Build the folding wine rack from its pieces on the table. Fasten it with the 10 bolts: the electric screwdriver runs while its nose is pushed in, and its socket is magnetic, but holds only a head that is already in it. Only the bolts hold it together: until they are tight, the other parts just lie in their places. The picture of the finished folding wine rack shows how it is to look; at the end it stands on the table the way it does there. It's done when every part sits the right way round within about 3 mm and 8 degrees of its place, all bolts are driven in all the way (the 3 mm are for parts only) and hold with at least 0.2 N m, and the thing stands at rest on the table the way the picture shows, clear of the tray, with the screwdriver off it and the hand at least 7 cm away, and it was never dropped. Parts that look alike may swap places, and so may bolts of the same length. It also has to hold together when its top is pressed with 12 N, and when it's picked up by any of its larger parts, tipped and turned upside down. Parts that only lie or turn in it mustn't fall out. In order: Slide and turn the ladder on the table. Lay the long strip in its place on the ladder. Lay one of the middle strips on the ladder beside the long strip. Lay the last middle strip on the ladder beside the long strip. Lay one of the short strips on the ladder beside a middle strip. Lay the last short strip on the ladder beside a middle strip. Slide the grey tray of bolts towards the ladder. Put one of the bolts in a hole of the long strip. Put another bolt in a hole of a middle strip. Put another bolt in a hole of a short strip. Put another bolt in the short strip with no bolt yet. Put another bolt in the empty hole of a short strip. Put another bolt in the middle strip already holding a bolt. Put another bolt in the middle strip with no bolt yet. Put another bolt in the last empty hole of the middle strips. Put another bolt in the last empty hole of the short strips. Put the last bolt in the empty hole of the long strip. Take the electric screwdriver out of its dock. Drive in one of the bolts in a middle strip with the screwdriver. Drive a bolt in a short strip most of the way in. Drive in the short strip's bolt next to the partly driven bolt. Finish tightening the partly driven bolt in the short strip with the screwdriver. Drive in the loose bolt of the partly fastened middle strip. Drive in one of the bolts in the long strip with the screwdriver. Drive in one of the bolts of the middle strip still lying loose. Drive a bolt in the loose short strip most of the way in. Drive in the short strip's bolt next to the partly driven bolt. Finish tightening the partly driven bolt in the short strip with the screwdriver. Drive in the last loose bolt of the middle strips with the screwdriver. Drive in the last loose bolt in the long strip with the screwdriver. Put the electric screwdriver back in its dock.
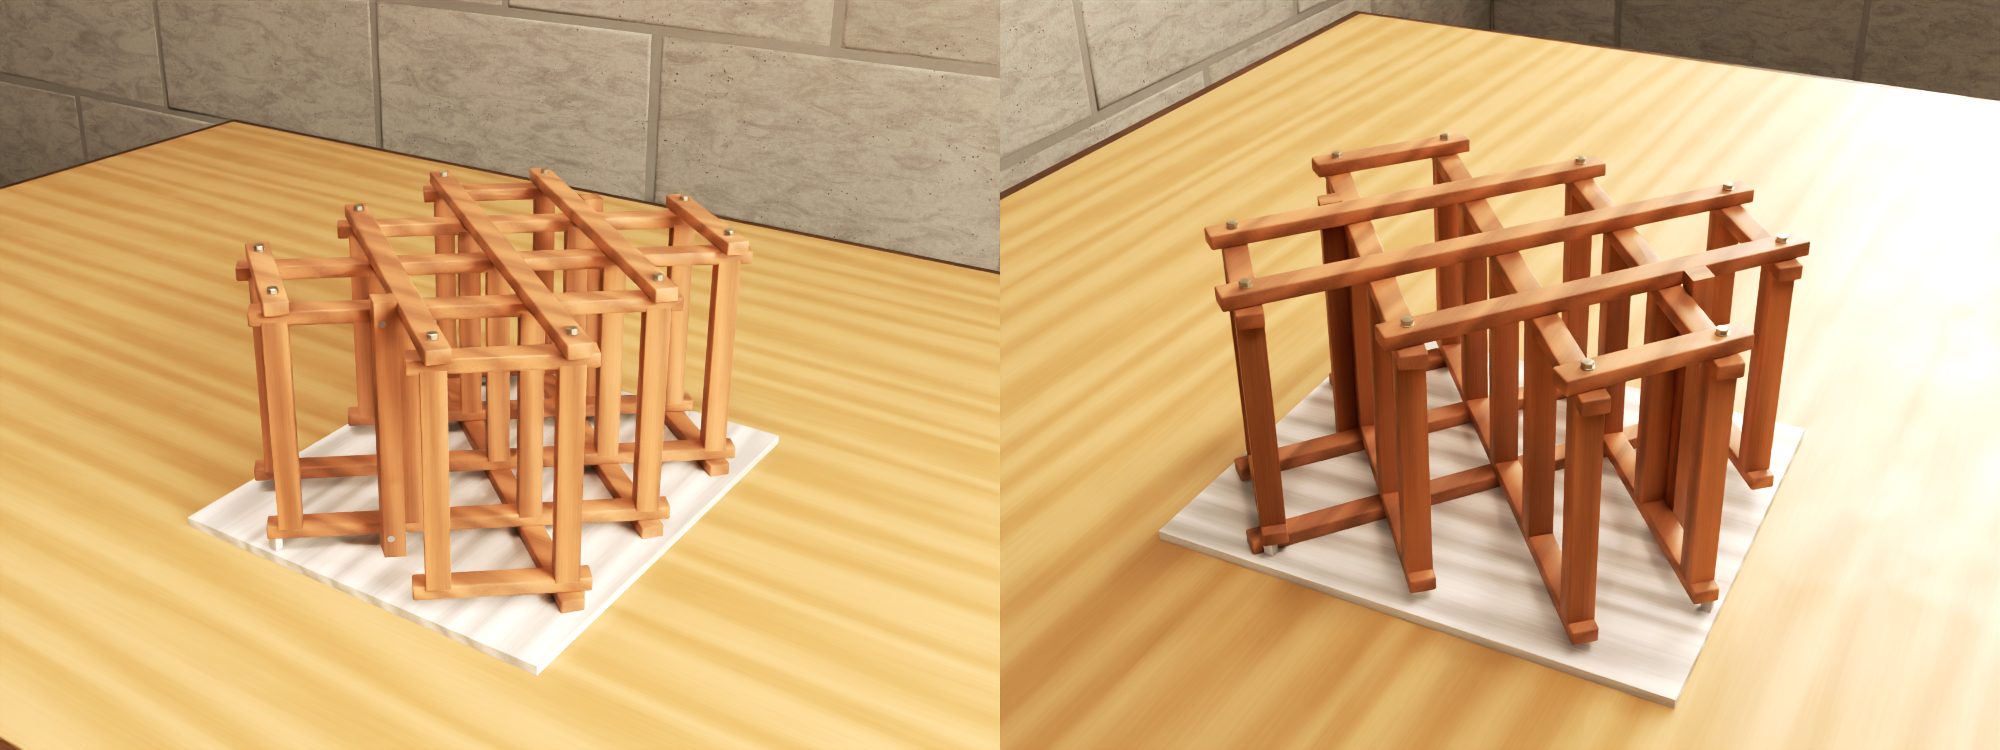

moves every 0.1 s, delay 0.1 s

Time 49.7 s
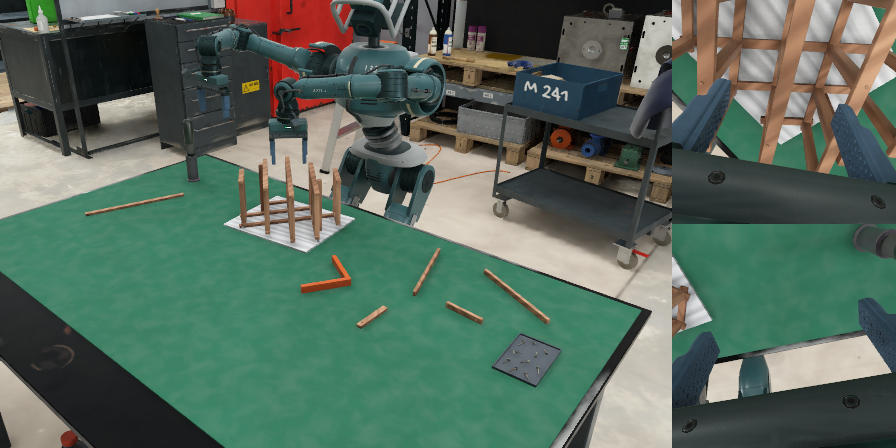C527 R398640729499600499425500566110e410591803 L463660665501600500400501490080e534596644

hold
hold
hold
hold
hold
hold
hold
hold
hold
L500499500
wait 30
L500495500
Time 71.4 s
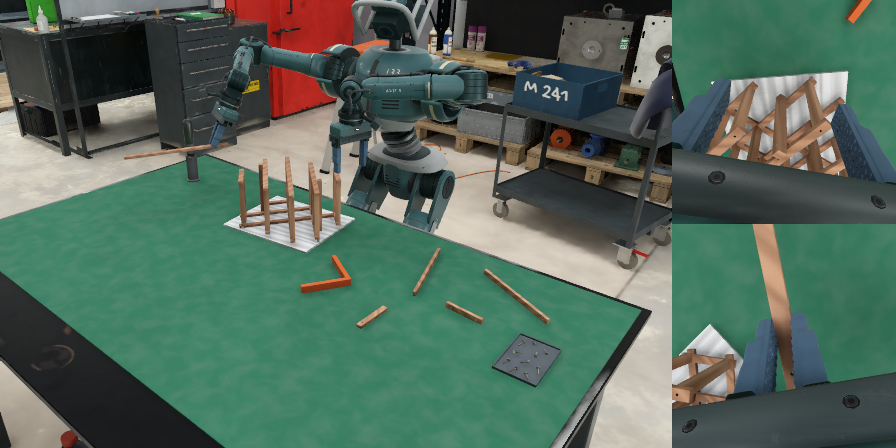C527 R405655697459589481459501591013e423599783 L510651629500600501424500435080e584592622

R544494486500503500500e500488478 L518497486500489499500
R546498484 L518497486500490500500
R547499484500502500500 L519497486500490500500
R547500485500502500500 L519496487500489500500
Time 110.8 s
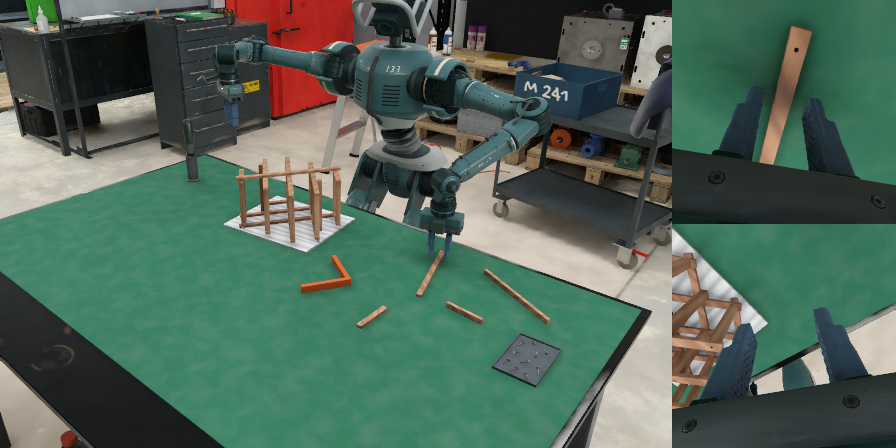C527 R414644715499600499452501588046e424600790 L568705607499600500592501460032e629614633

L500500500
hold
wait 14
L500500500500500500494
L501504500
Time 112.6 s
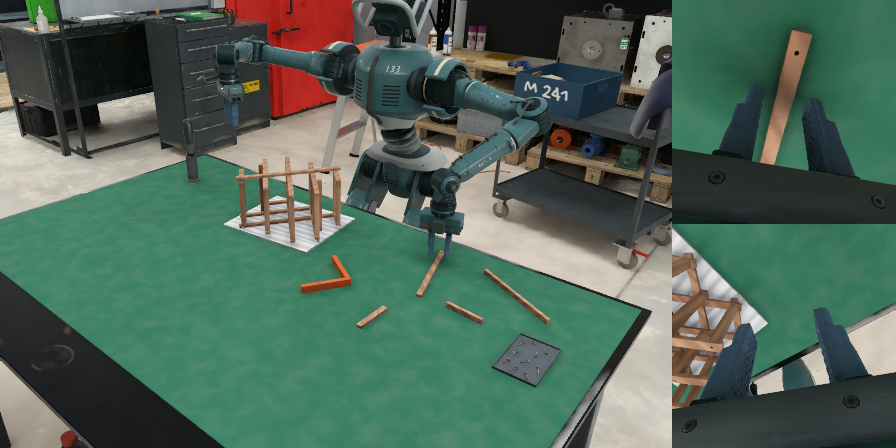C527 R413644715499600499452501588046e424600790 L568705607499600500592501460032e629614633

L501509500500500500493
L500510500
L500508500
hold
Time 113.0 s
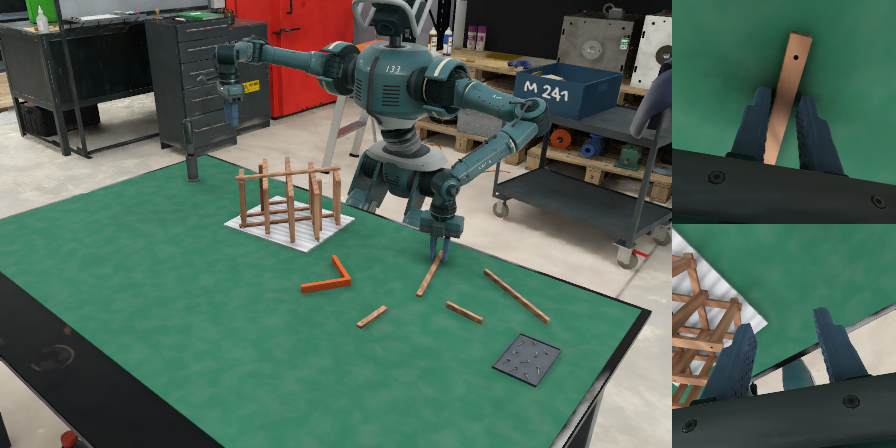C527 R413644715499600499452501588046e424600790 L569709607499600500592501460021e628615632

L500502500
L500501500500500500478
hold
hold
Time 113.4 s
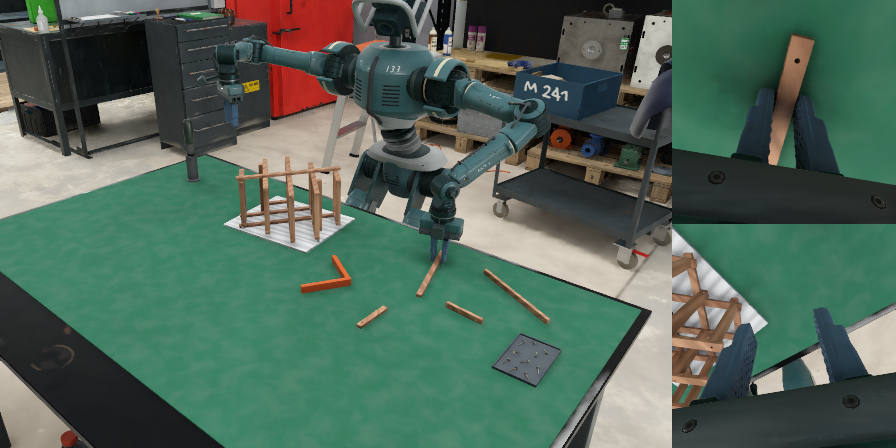C527 R413644715499600499452501588046e424600790 L569710607499600500592501460014e627615632

hold
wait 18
L500499500
L500495500
L500490500
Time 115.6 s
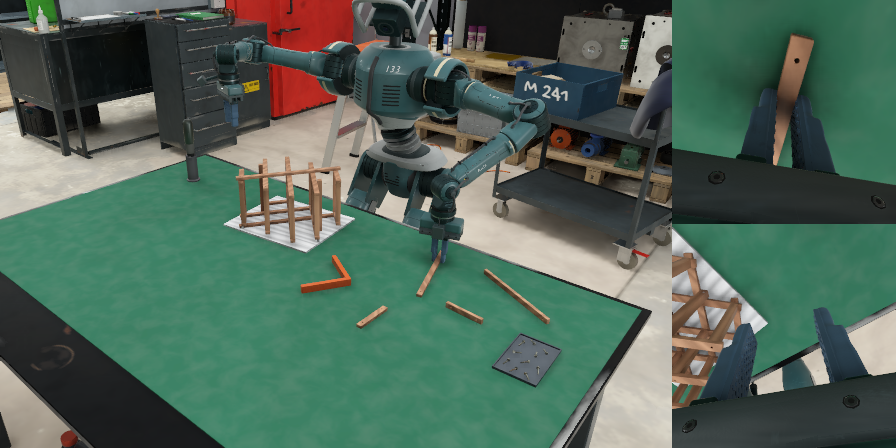C527 R413644715499600499452501588046e424600790 L569709607500600500592501460013e628615632

L498482501500501500500
L495472503500503500500
L489465506500505500500
L482462511500507500500
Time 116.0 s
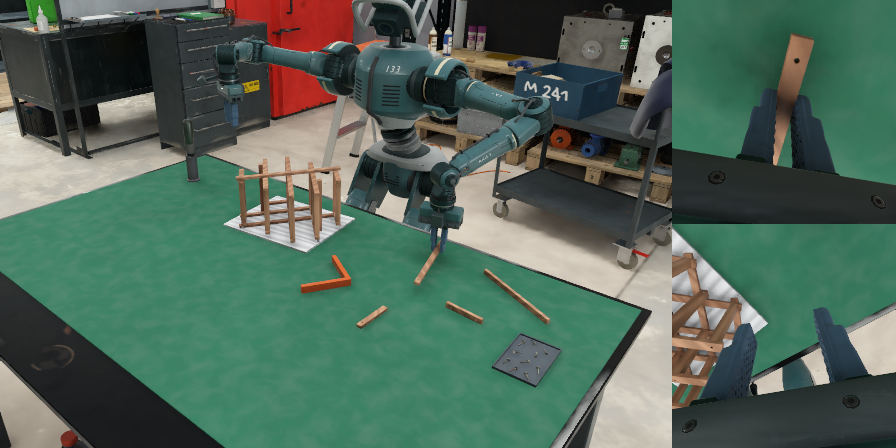C527 R414644715499600499452501588046e424600790 L567699608499600500591501458013e630613634

L478460514501509500500
L477460515501511500500
L476460516500511500500
L475459517500511500500e486487491
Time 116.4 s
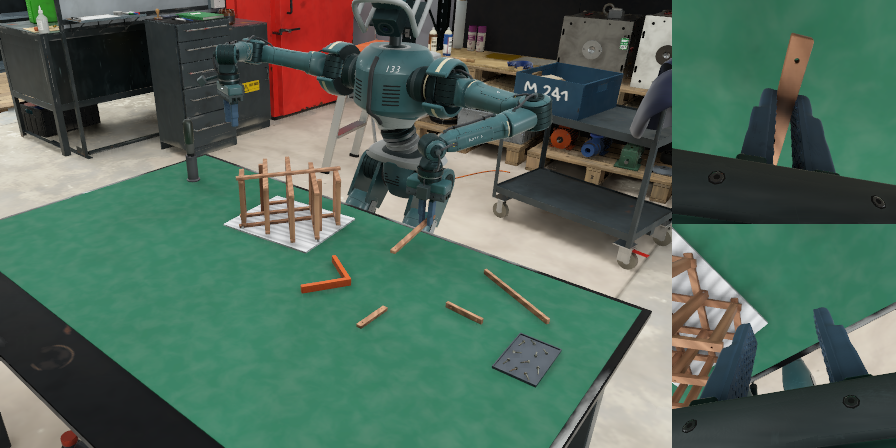C527 R413644715499600499452501588046e424600790 L558681614499600501583501445013e629611633

Re500500500 L475458516500511500500
L475460516500511500500e481485490
Re500503499 L473463518501511499500
L470468519500511500500e472482489
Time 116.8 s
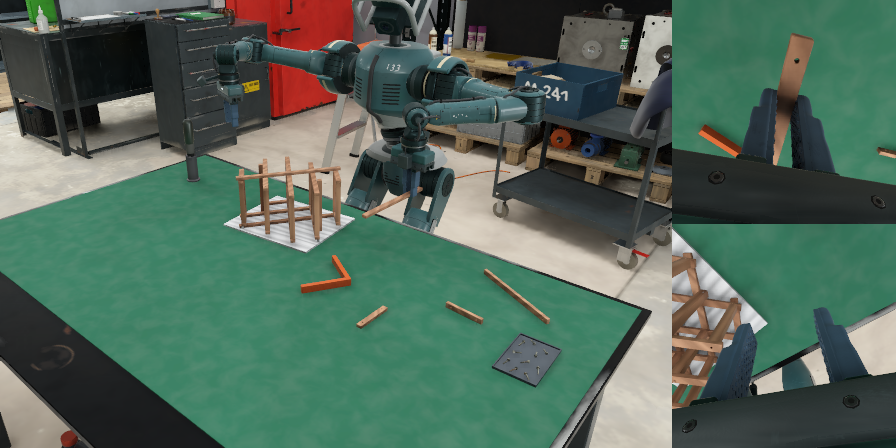C527 R414644715499600499452501588046e424600790 L545661622500600500571501430013e619604627

L467479522500511500500
L462487524500511500500
L460497526501511500500
L458501527501511501500e454491492
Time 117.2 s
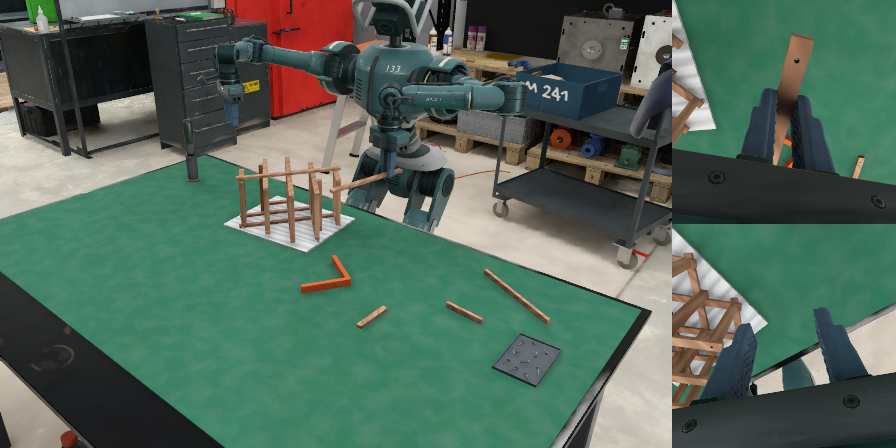C527 R413644715499600499452501588046e424600790 L529655632500600501558500418013e602598622

L458504528500511501500
L458507528500511500500
L457509527500511500500
L458510526500511501500e451500505
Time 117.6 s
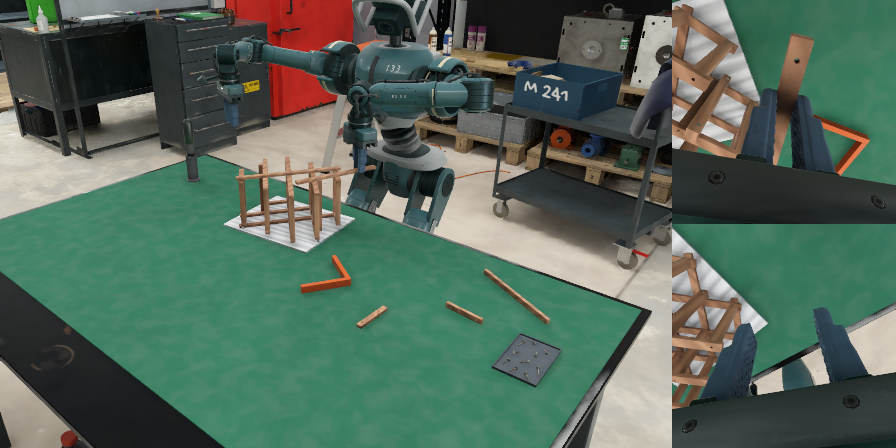C527 R413644715499600499452501588046e424600790 L510658644501600501543500410013e580596621

L459511526500511501500
L462510524500510501500
L470508519500507501500
L480506512500505501500
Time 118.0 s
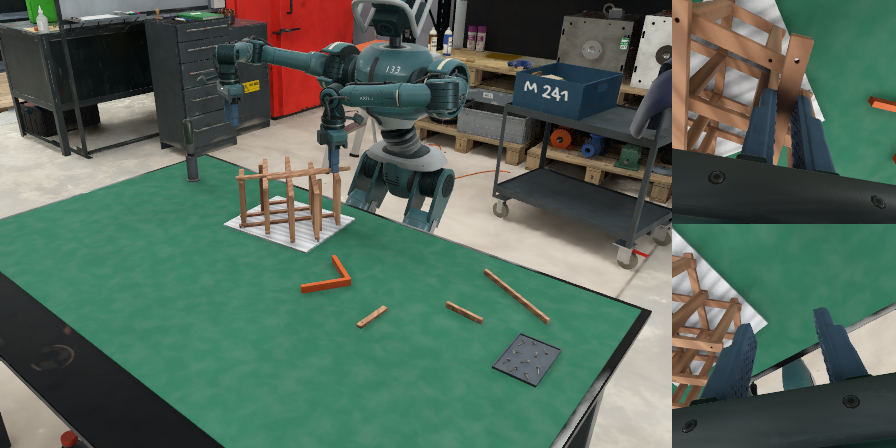C527 R413644715499600499452501588046e424601790 L493662655501600501530500405013e561598624

L490503506
hold
hold
hold
hold
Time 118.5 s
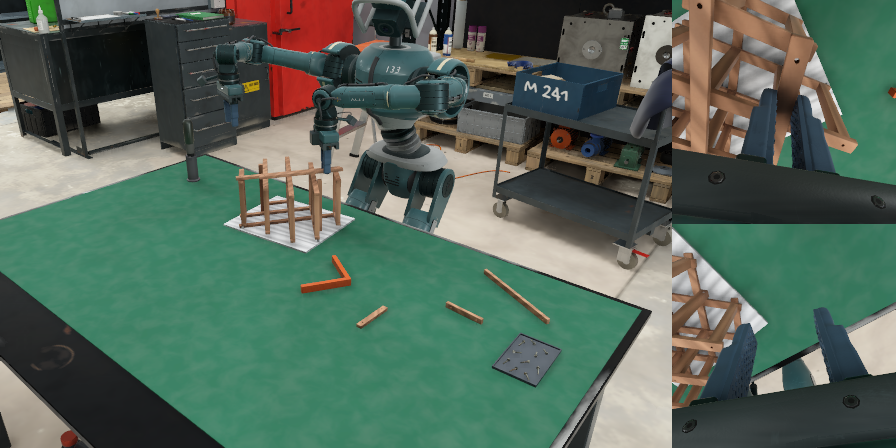C527 R414644715499600499452501588046e424601790 L491663656500600501528501404013e558599625

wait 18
L500502500
L500506500
L501510499
L501511499e500502500
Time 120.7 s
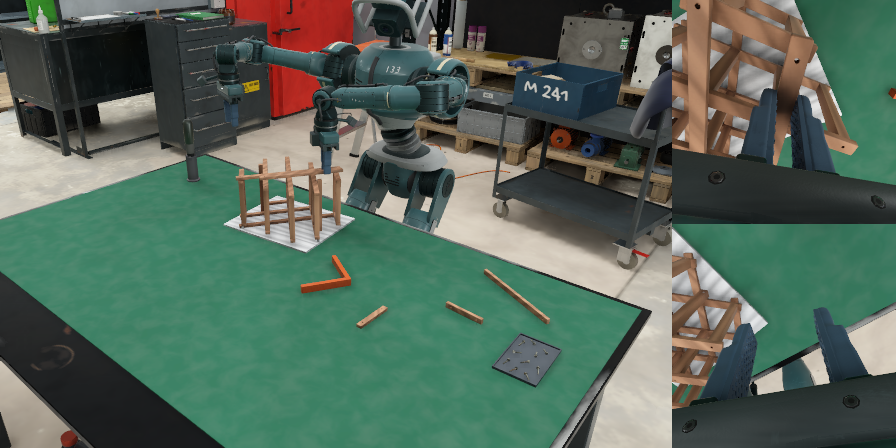C527 R414644715499600499452501588046e424601790 L491664656500600501528501404013e558599625

L501509500
hold
hold
hold
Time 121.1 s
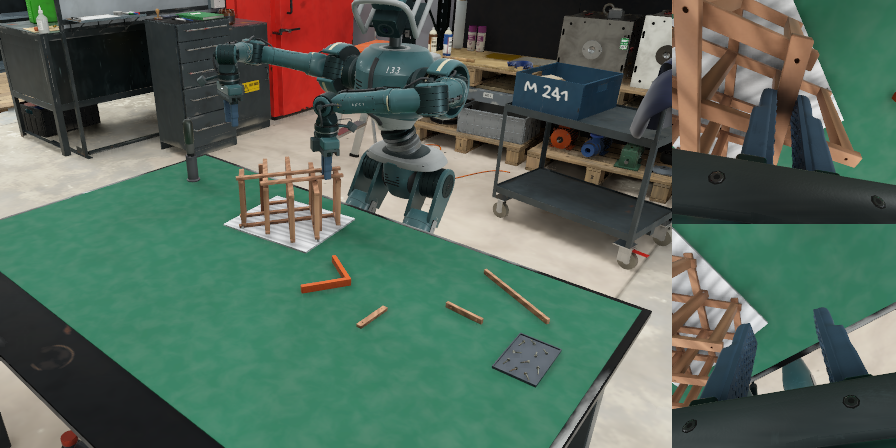C527 R413644715499600499452501588046e424601790 L491667656500600501528501404013e558600625

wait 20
L500501499
hold
L500502499
L500502499
L500502500
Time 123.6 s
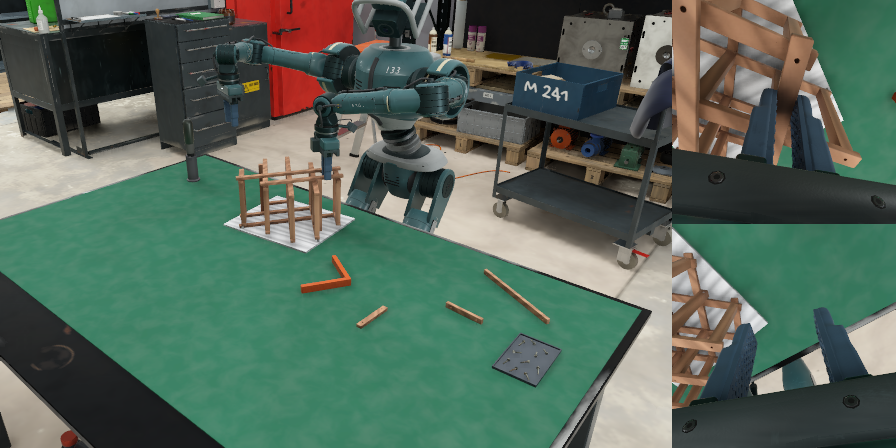C527 R413644715499600499452501588046e424601790 L491668656500600501528501404013e558601625

L500502500
L500503500
hold
hold
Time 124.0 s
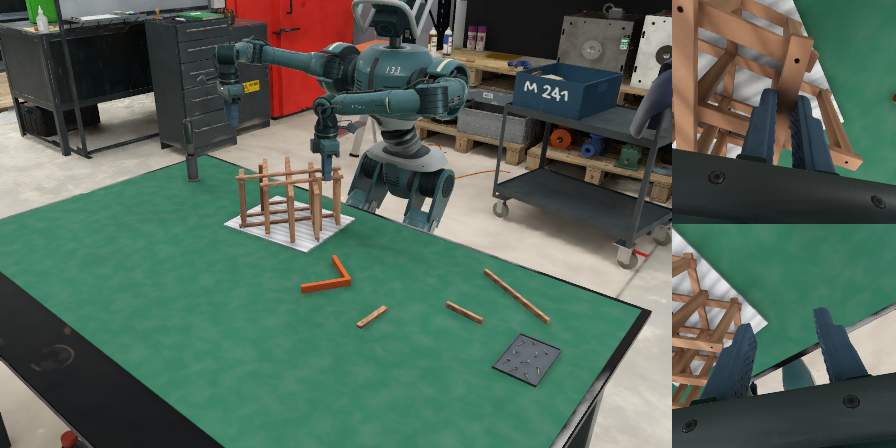C527 R414644715499600499452501588046e424601790 L491669656500600501528501404013e558601625

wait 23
L500501500500501500514
L500500499500501500504
L499498499500500500511
L500493500
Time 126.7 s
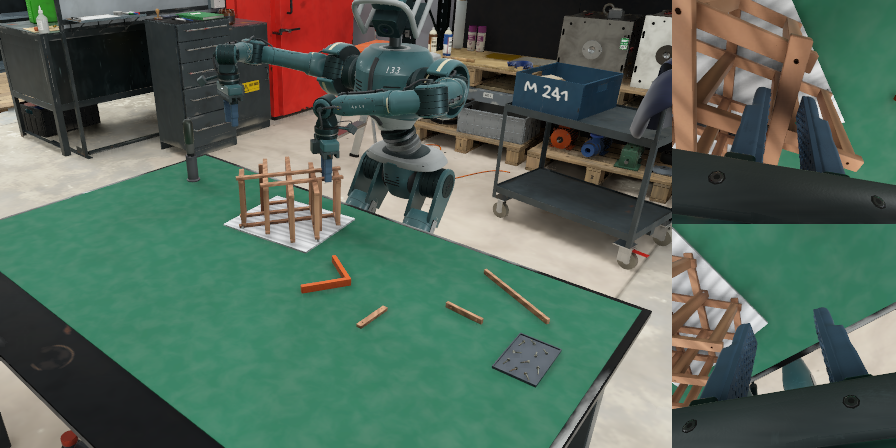C527 R413644715499600499452501588046e424601790 L491669655500600501527501404018e558601625

L500488500500500500520
L500482500
L500479500500500500508
L500482500
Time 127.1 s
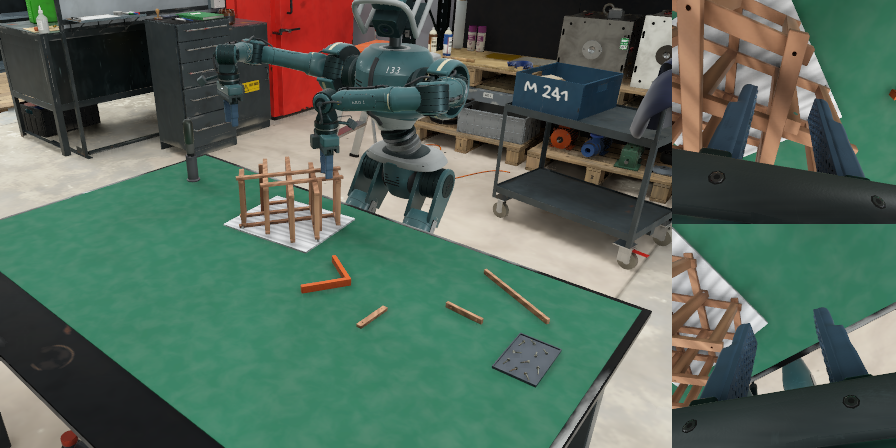C527 R413644715499600499452501588046e424601790 L491663655500600501527501404045e559598625

L500487500
hold
L500499500
hold
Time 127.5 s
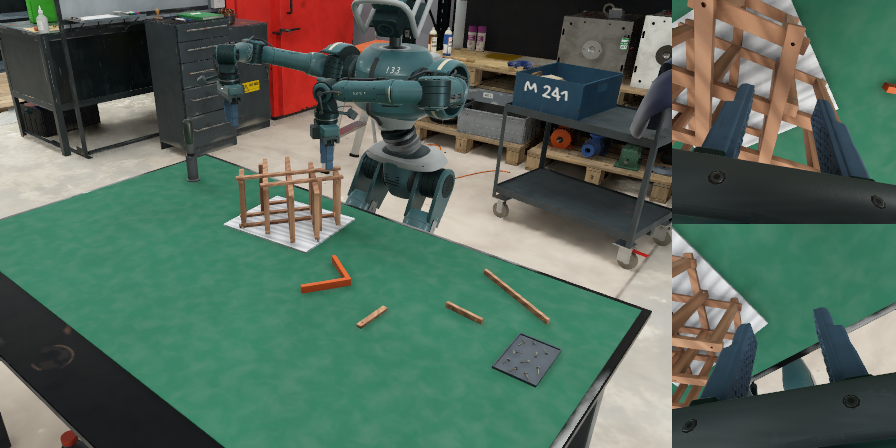C527 R413644715499600499452501588046e424601790 L491658655500600501527501404046e559596625

hold
L500500500
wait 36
B500501500
B500503500
B500506500
B500508500
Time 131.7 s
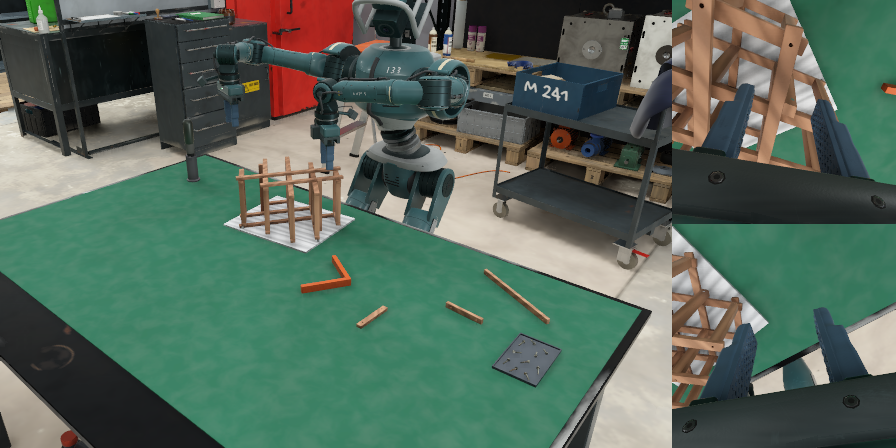C527 R414644714499600499452501588046e425601789 L492658655500600501527501404046e560596624

B500511500
B500513500
B500515500
B500517500
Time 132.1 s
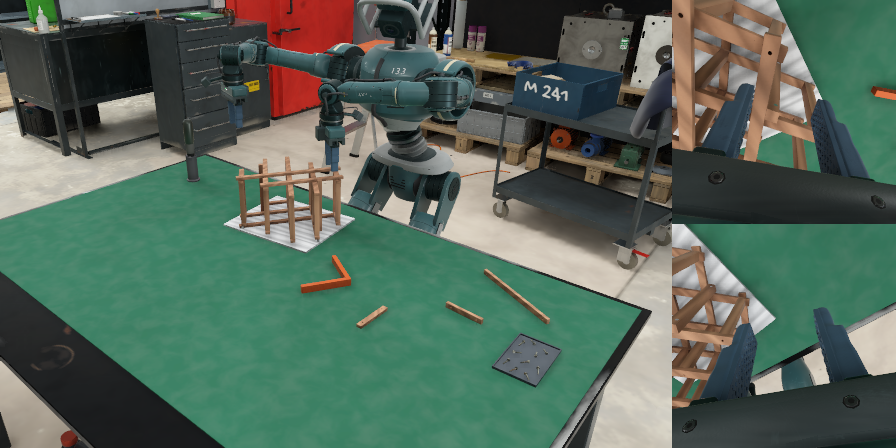C527 R418644711499600499452501588046e428601786 L496658652500600501527501404046e563596622

B500519500
B500522500
B500524500
B500525500
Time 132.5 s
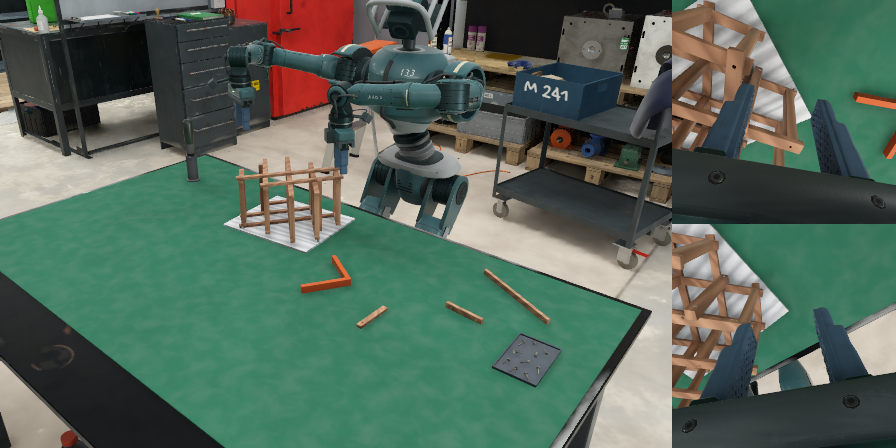C527 R426644704499600499452501588046e436601779 L504658645500600501527501404046e572596615

B500527500
B500528500
B500530500
B500532500
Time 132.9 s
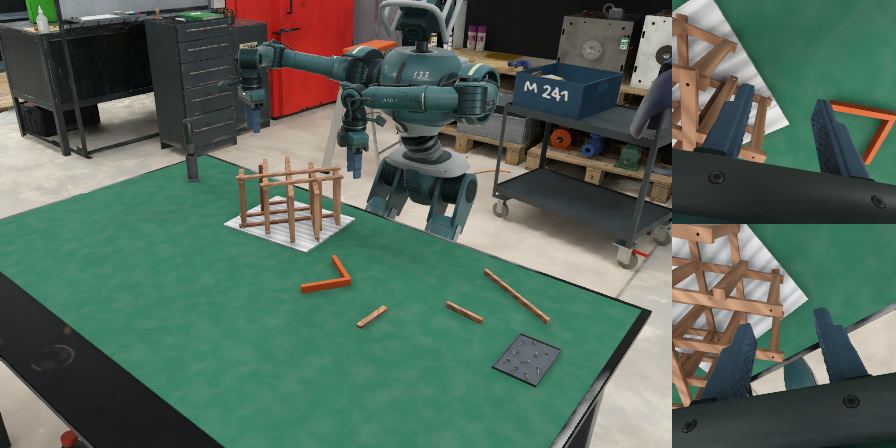C527 R435644696499600499452501588046e446601771 L513658637500600501527501404046e581596606

B500533500
B500534500
B500536500
B500537500
